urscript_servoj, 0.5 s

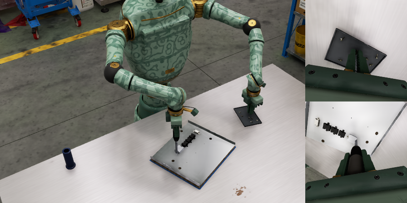R joints 93 35 -98 77 -119 94 -46, 566 -231 162, 0 1 -100, 86 -51 -1, 29. L joints 88 33 -118 73 -106 66 -69, 538 254 25, 1 0 -100, 100 -3 1, 6. Torso joints 328. Base. Camera 1606 -896 1380, -68 36 -64, 51 86 -5
servoj([1.6308, 0.6181, -1.7125, 1.3403, -2.0723, 1.6440, -0.8039]) # right
rq_move(187) # right
servoj([1.5445, 0.5730, -2.0605, 1.2679, -1.8429, 1.1510, -1.1983]) # left
rq_move(241) # left
set_torso([0.328])
set_base([0.000, 0.000, 0.0000])

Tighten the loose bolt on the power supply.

servoj([1.6219, 0.6170, -1.7137, 1.3347, -2.0742, 1.6357, -0.8025]) # right
rq_move(254) # right
servoj([1.5281, 0.5517, -2.0610, 1.2693, -1.8562, 1.1397, -1.1641]) # left
rq_move(233) # left
